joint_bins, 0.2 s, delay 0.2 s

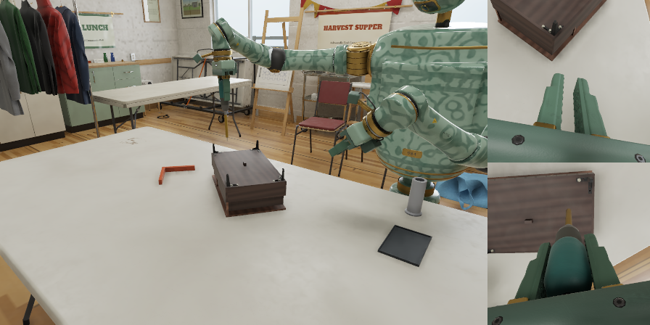R joints 84 75 -53 77 140 -142 -97, 450 -556 316, 3 7 -100, -45 -89 -7, 34. L joints 55 -3 -34 81 101 -111 -11, 496 -107 228, -12 -74 -67, -99 17 -1, 13. Torso joints 312. Base. Camera 1269 240 515, -70 -61 -36, -65 76 -1

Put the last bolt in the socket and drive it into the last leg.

112 130 132 129 113 148 114 0 128 128 128 128 128 128 128 29 128 128 128 128
